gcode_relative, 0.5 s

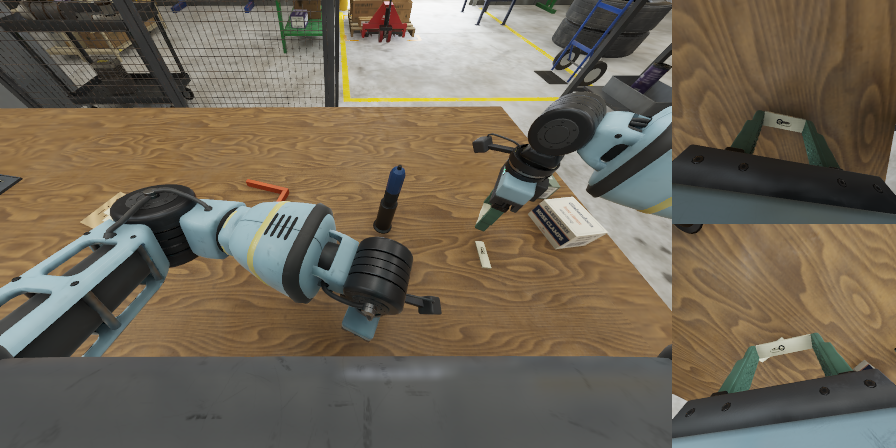R 510 -335 853, 0 0 -100, 83 -55 0, 72. L 316 -55 785, 4 -2 -100, -90 43 -5, 53. Base. Head 0 55. Camera 204 0 1245, 57 0 -82, 0 -100 0

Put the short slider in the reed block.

T1 G91 G1 X-72.1 Y72.6 Z14.1 A0.0 B0.1 C41.3 S67.7
T2 G91 G1 X16.7 Y89.8 Z41.7 A0.3 B0.7 C0.0 S49.2
